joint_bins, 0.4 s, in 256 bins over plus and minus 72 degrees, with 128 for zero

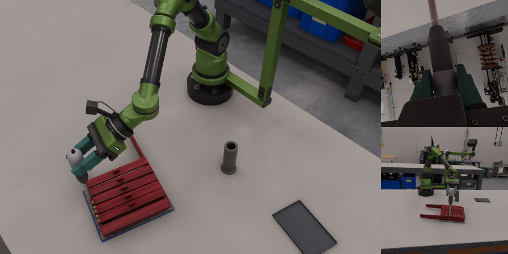R joints -10 31 20 96 -108 48 -83, 586 142 205, 84 -22 -50, 25 97 0, 38. Camera 744 731 910, -45 -51 -73, -75 67 0

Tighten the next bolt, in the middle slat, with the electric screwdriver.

128 128 128 128 128 128 128 3
